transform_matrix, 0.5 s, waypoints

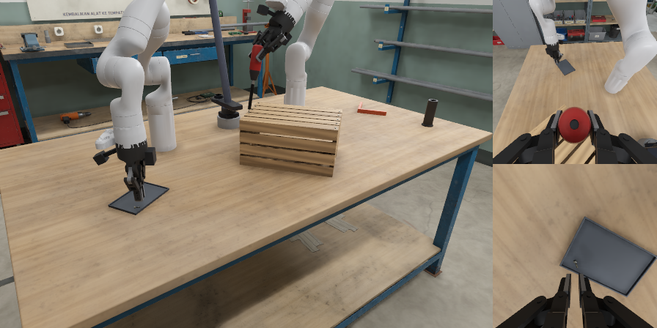R 423 -552 58, 0 0 -100, -84 55 0, 11. L 312 -81 354, -4 -72 -69, -100 6 -1, 37. Camera 1245 -787 534, -73 52 -44, 58 82 0
right matrix: -0.546 -0.837 0.004 0.423 -0.837 0.547 0.002 -0.552 -0.004 -0.003 -1.000 0.058; gripper: 0.011
left matrix: -0.047 -0.998 -0.037 0.312 -0.692 0.059 -0.720 -0.081 0.721 -0.009 -0.693 0.354; gripper: 0.037

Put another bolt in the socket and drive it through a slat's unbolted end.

left matrix: -0.050 -0.998 -0.035 0.312 -0.718 0.061 -0.693 -0.089 0.694 -0.009 -0.720 0.350; gripper: 0.027
